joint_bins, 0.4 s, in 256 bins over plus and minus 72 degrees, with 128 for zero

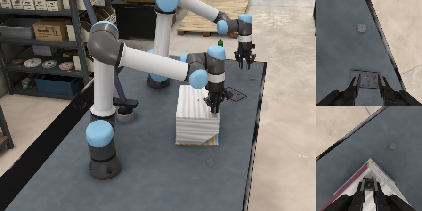R joints 20 8 103 111 90 55, 511 -117 205, 0 0 -100, -57 -82 0, 16. L joints -23 9 111 121 83 41, 589 463 149, 6 -11 -99, 89 -44 10, 39. Camera 736 -1582 1143, -28 80 -53, 95 29 -6

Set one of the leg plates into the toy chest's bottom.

128 128 128 128 128 128 26 121 143 117 131 138 133 117
